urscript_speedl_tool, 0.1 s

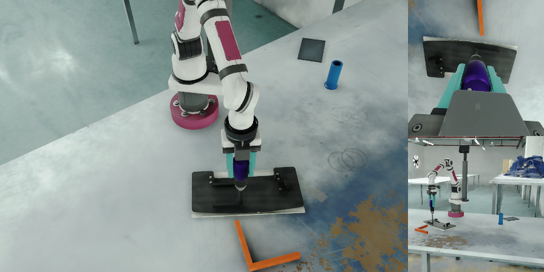R 48 674 461, 2 100 -1, -100 2 -2, 37. Camera 857, -5 76 65, 100 6 0

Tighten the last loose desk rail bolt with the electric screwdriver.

speedl(in_tool([0.000, 0.000, -0.010, 0.00, 0.00, 0.00]), a=5)
rq_move(255)
